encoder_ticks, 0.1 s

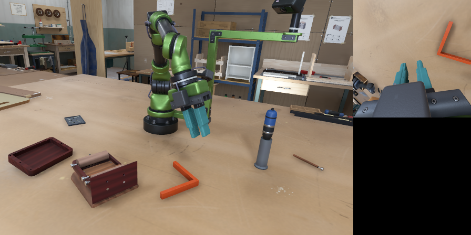R joints -19 28 20 80 -9 67 24, 407 339 213, 5 40 -92, -18 -90 -40, 22. Camera 928 512 450, -85 -39 -35, -44 90 5
1837,2369,2275,2962,1949,2816,2319,22

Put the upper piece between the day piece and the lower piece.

1756,2398,2273,2883,1902,2864,2370,26
